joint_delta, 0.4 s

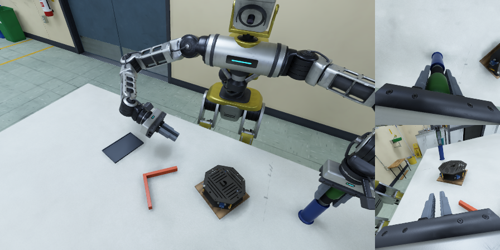R joints 20 69 -35 110 -47 56 -82, 371 -173 113, 5 92 -38, 100 -5 1, 13. L joints 88 62 -85 94 -91 92 23, 466 335 137, 2 -1 -100, -17 -99 0, 36. Torso joints 341. Base. Camera 856 24 658, -70 -21 -68, -32 95 4

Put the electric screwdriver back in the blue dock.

R500500500500500500499500 L500500500500500500500526 B500500500
